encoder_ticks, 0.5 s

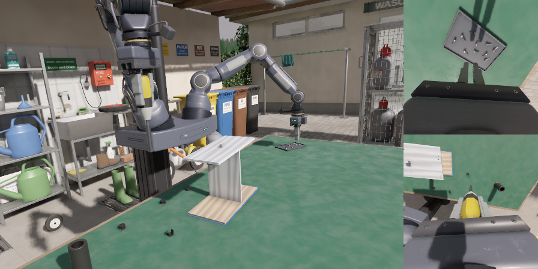R joints 22 16 -8 77 -15 77 -43, 421 -486 385, 0 0 -100, 27 -96 0, 33. L joints 37 53 0 76 -24 41 -18, 473 494 60, 0 0 -100, -3 100 0, 10. Torso joints 594. Base. Camera 929 -908 436, -61 76 -23, 79 61 -7
2297,2235,1954,2921,1875,2927,1555,33,2471,2654,2049,2910,1772,2517,1841,10,594,0,0,2048

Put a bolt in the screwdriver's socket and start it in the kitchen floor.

2296,2235,1954,2919,1875,2929,1555,0,2419,2611,1946,3029,1851,2412,2137,10,594,0,0,2048
